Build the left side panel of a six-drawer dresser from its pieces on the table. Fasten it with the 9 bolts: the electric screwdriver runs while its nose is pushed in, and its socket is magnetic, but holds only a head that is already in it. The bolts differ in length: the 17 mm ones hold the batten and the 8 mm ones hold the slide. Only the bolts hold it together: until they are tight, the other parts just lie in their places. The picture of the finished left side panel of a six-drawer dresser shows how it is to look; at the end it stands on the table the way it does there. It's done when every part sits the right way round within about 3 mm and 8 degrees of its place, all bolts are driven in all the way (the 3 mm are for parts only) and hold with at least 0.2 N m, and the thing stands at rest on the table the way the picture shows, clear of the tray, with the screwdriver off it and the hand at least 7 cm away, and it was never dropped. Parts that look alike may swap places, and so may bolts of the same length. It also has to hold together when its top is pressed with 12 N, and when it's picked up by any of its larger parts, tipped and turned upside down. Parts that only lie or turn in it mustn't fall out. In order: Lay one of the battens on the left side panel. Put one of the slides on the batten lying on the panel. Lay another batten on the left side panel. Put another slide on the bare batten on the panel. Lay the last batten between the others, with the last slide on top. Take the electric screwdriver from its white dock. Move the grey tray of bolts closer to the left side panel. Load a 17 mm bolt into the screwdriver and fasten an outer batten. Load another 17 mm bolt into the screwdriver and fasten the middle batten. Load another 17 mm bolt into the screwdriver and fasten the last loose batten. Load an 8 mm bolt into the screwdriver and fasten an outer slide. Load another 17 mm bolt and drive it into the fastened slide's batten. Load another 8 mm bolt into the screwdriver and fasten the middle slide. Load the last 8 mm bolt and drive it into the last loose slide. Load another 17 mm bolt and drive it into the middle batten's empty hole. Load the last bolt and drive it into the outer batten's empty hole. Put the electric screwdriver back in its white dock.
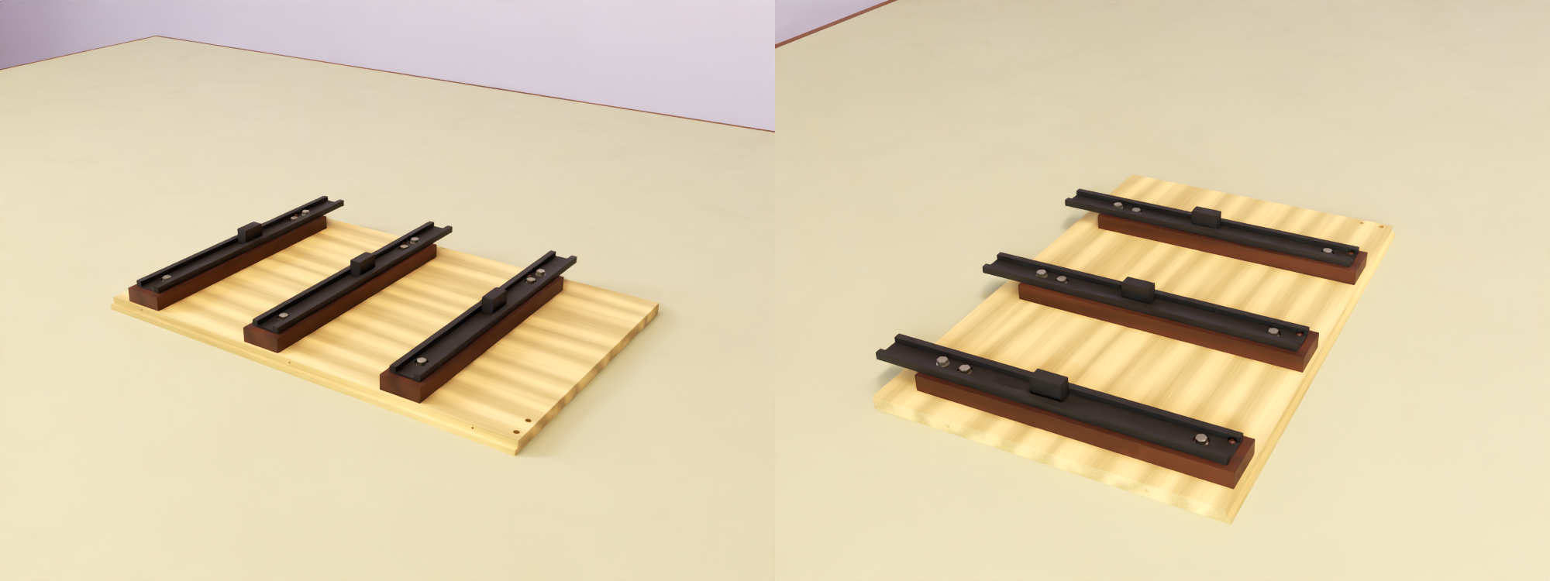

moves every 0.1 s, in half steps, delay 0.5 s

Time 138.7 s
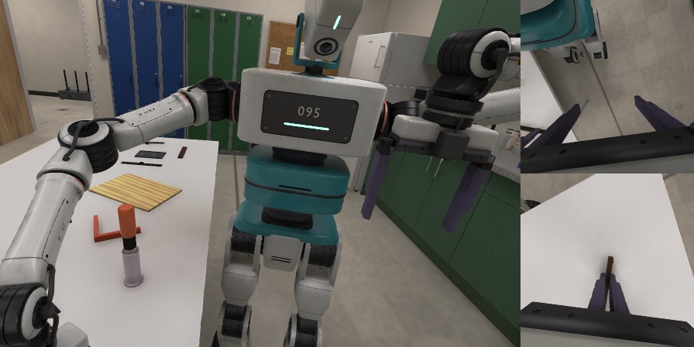C524 R434648302500600501455501411009e422552371 L569564347499600500599501488128e643501364

R500446500
R499460498
R500480500
R500494500
R500500500
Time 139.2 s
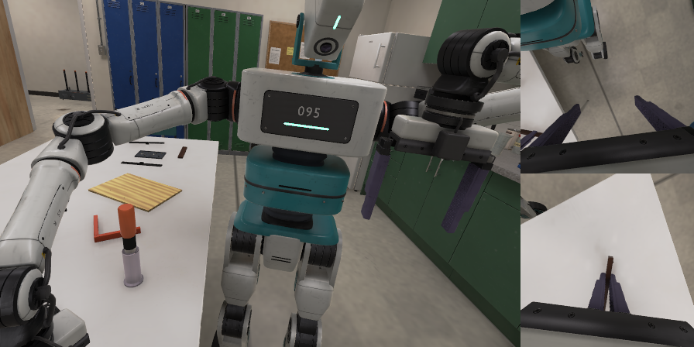C524 R435637303500600501455501411009e419546372 L569564346499600500599501488128e643501364

hold
hold
B500500499
R497500502 L497500499 B500500496
R490500507500502500500 L493500497500502500500 B500500491
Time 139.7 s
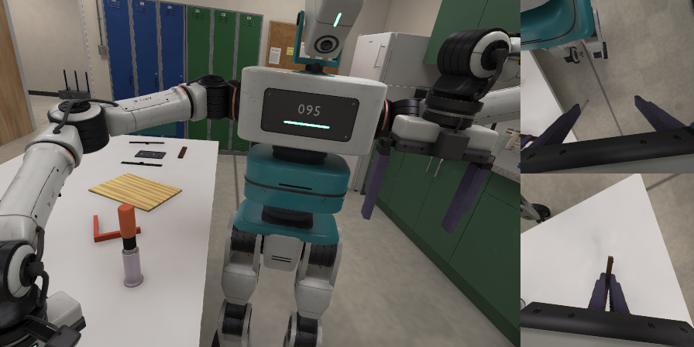C524 R434632302500600501455501411009e418544372 L569564347499600500599501488128e643500364

R484500513500504500500 L489500495500504500500 B500500485
R479500516500504500500 L487500494500504500500 B500500479
R481500518500504500500 L485500496500504500500 B500500474
R481500518502506499500 L485500496500506500500 B500500470
R481500518502506499500 L485500496 B500500465
R481500518500504500500 L485500496500504500500 B500500460
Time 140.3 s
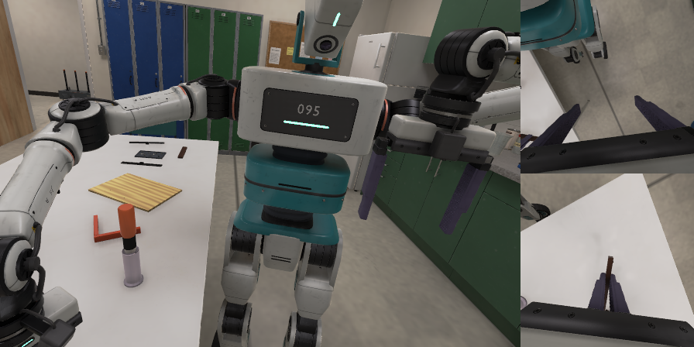C524 R431632305500600501453501412009e416544374 L567564345499600500599501485128e641500362

R484500520500504500500 L484500498500504500500 B500500455
R483500521500504500500 L486500500500504500500 B500500450
R484500520500504500500 L487500499500504500500 B500500446
R486500519500504500500 L487500499500504500500 B500500442
R491500518500504500500 L487500499498504501500 B500500439
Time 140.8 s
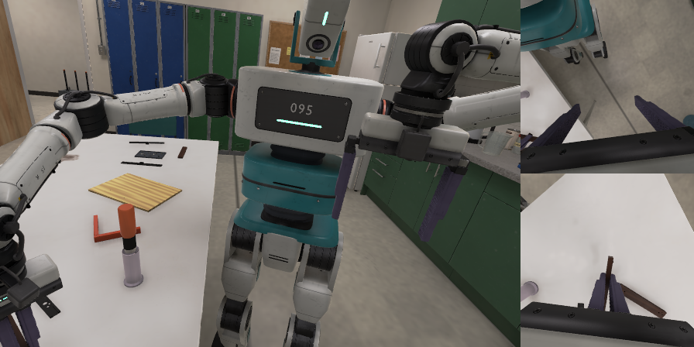C524 R410632325501600501438501422009e405543397 L551564341499600501595501468128e626499345

R491500518502504499500 L488500501498504501500 B500500435
R492500517502504499500 L489500502500504500500 B500500431
R492500517 L489500502 B500500428
R494502516500502500500 L491500501500502500500 B500500426
R497500514500502500500 L492498503500504500500 B500500424
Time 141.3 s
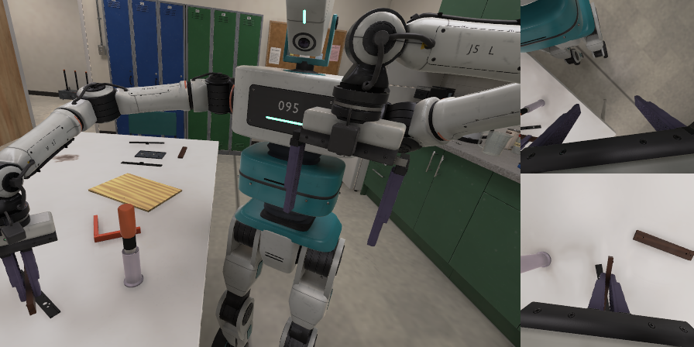C524 R387632359501600501420501440009e399542430 L528564339500600501584501445128e602498326

R497500514501502502500 L492500503 B500500421
R497500514501502502500 L492500503 B500500419
R501500512500502500500 L495500503500502500500 B500500417
R501498509 L497500502 B500500416
R500498507500502500500 L497500502 B500500415
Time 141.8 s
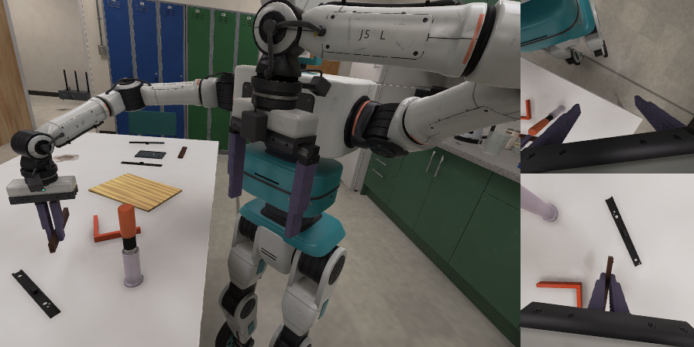C524 R373632402502600501407502464009e402542462 L503564344500600501566501425128e575498314

R501500504 B500500415
R501500504 L498500501501502502500 B500500415
R501500502 B500500415
B500500415
B500500416
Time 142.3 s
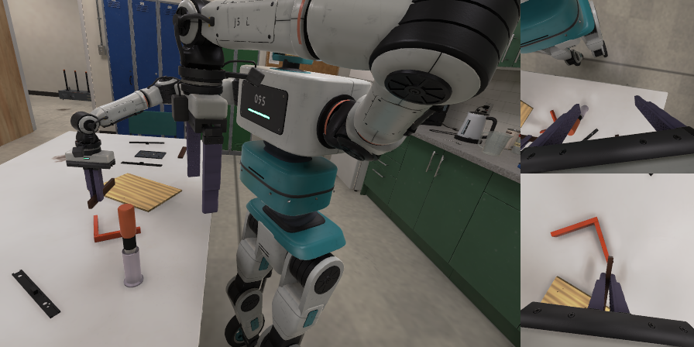C524 R372632456501600500400501496009e418542504 L475564359501600501537501407128e534498307

R499500498 B500500417
R498500497 L503500498498498501500 B500500418
R497500495 B500500420
R496500493 L502500496 B500500423
R494500492500498500500 L501500494500498500500 B500500425
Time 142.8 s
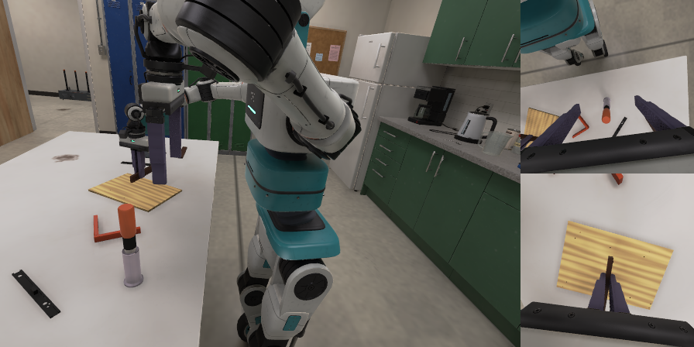C524 R388632507501600500404501529009e448542537 L454564381501600501504501400128e494498314

R492498491 L502500492 B500500427
R492498491500498500500 L502500492502498499500 B500500430
R489500491500498500500 L502500492500498500500 B500500434
R488500489500496500500 L502500492500496500500 B500500437
R486500490 L502500492 B500500441
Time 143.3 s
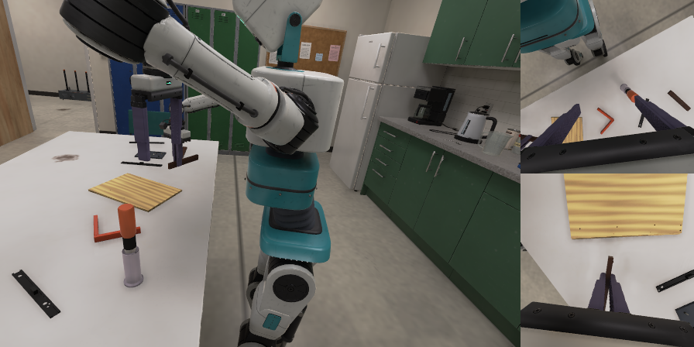C524 R416632546501600500417501556009e483542558 L443564407500600500475500403128e460498331

R486500493500498500500 L501500490500498500500 B500500445
R483500489500496500500 L501500487500496500500 B500500449
R483500489 L501500487 B500500453
R482498491502496499500 L499500488500496500500 B500500458
R479498490500496500500 L498500487500496500500 B500500463
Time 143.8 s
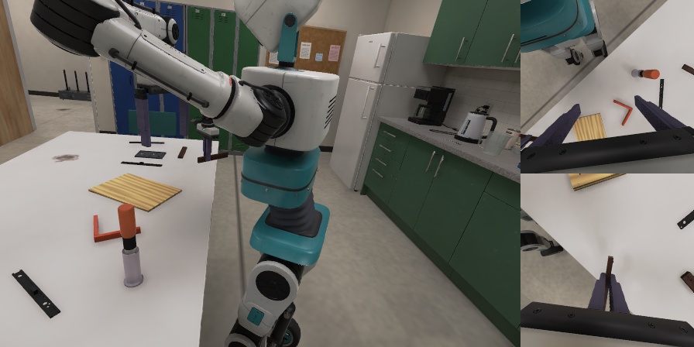C524 R446632570501600499432501574009e515542565 L440564428501600500454501411128e437498351

R477500491500496500500 L497500485500496500500 B500500467
R476500489500496500500 L497500485500496500500 B500500472
R476500489500494500500 L498500487500496500500 B500500478
R476500489500494500500 L497500485500494500500 B500500483
R474500491502496499500 L497500485500494500500 B500500488
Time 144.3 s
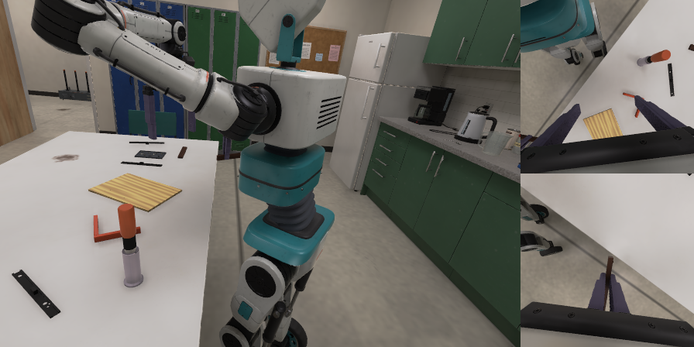C524 R469632582501600499445501583009e538543565 L440564443501600500440501420128e422499370

R474500491502496499500 L499500484500496500500 B500500494
R474498491500496500500 L499500484500496500500
R477498491500496500500 L497500485500496500500
R484500494500496500500 L498500489
L499500496500498500500
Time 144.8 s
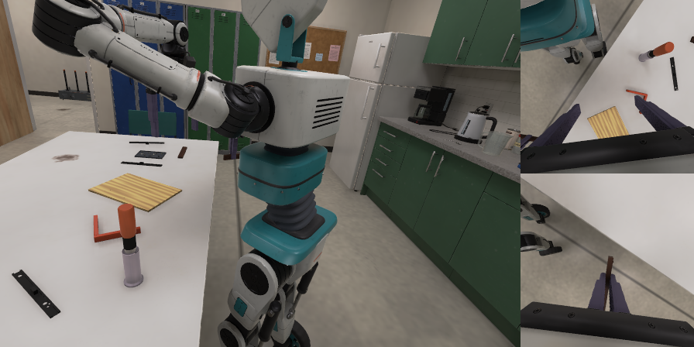C524 R474632584501600499448501585009e543544563 L441564446501600500438501422128e418500375

R499500498
hold
hold
R498500501
hold
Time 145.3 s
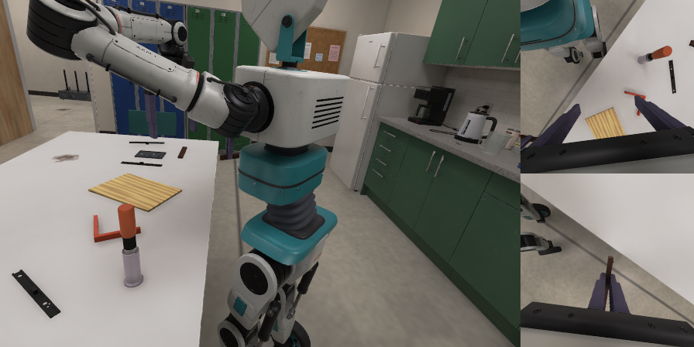C524 R470632582501600499445501584009e538544562 L440564443501600500440501420128e418501371

hold
hold
hold
hold
hold
hold
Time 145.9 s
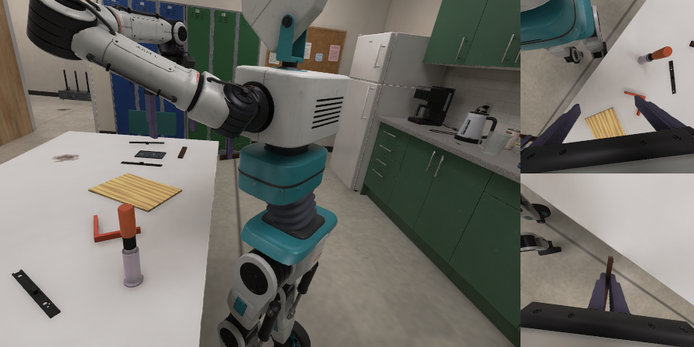C524 R469632582501600499445501584009e538544561 L440564443501600500440501420128e418501371

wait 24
L500500500500500500490
R498498497502498499500 L498500504503500501500
R496496493503492501500 L495500511506502501465
R490492485508484502500 L491502518510504501500
R486486478513478501500 L484504527514506503460
R480480470514472500500 L482506534519508504473
R476476468516466502500 L482506541521508503478
R474478464517462501500 L478506550524508503500
R474480464517464501500 L474508558528510506500
R476482463517464501500 L470510570537512504500
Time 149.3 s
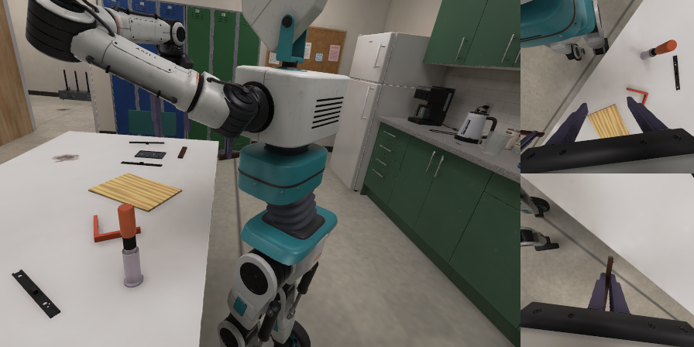C524 R468631580500600504438497578009e539544562 L439564446500600506438505422083e418502371

R475480462517462503500 L467512584543514503500e497534481
R473478460516462506500 L466508590544516505500
R475478462516464509500 L468502589543516503500
R472476461514464510500 L474500573536512500500
R471478459514464510500 L481500551527508501500
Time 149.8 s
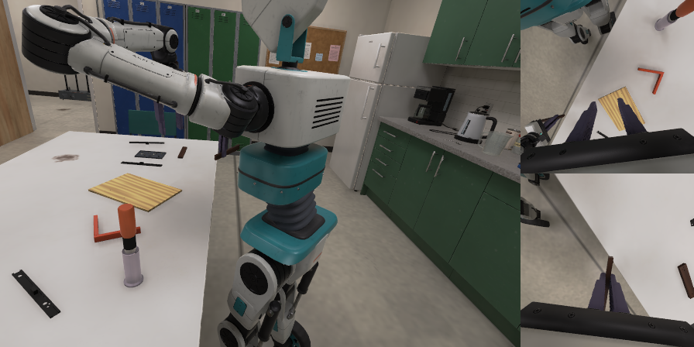C524 R461625571495598519416486553009e537540562 L432566460498596528431519430050e417507369

R471478459514464510500 L488498532520506501500
R471478459515464512500 L492500520512504499500
R469476461513462513500e501488502 L493500514509502499500
R469476461512464514500 L496500515509502499500e499504498
R470478458509464513500e508496502 L493500514509502499500
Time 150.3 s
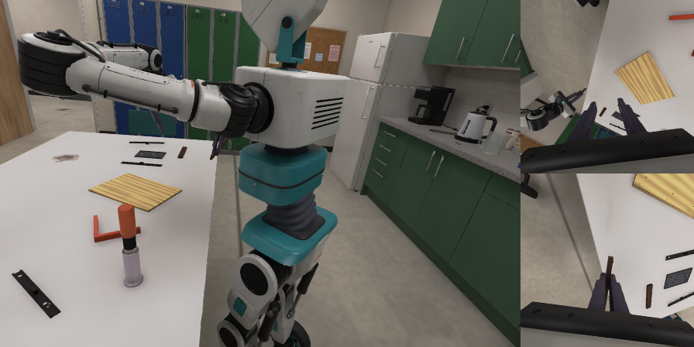C524 R454619560479593530405473518009e537537562 L424568482502580560423540450050e415517366

R468478456508464516500 L493500514507504500500
R470482455508464516500 L494506513507504500500
R473474453507462517500 L494500516509502499500
R475472452507462517500 L493500514509502499500
R473472453507464517500 L494502513507502500500
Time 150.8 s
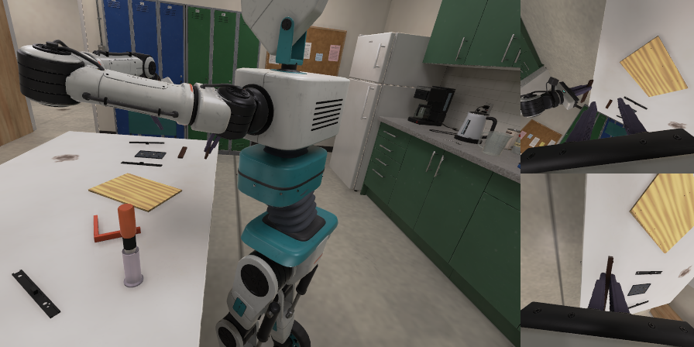C524 R446612549458585531409462481009e538534562 L422567487505573569422545457050e414521366

R472474451505464518500 L493502514507502500500
R473476453502462518500 L492502517509504499500
R475476452501462519500e514496503 L496508522507504500500
R474476450499464520500 L499514527506502501500
R473476448498464518500 L500524533
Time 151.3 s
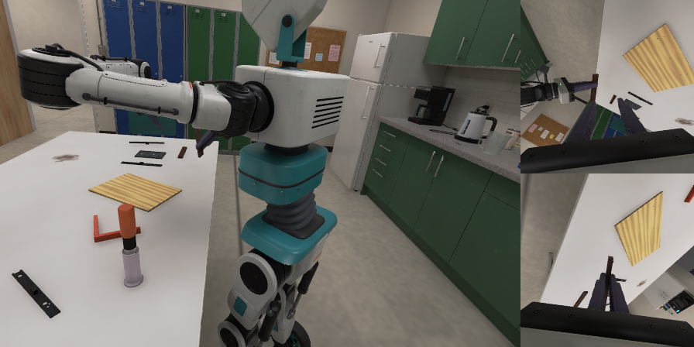C524 R438606536437575518429452449009e542535563 L420568491507567574421548463050e414522366

R471474449498462518500 L505532540
R476476453497466517500 L505536544
R482480459498470516500 L507536543e490504547
R488486467498476511500 L506528534
R491490479498486508500 L504520524
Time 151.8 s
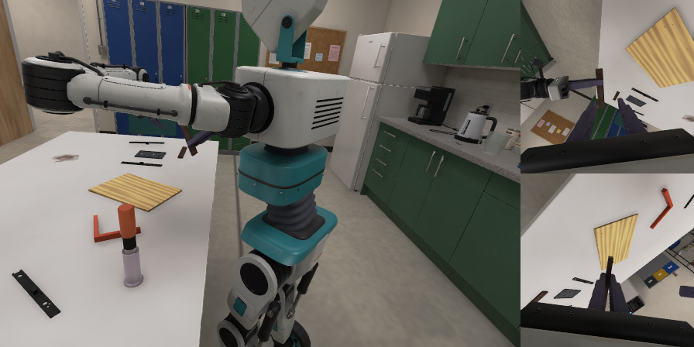C524 R431599522422563494460443428009e545535564 L419571497509563577420550468050e413525369

R496494491501492504500 L501510512
hold
L500500500
L500500500
hold
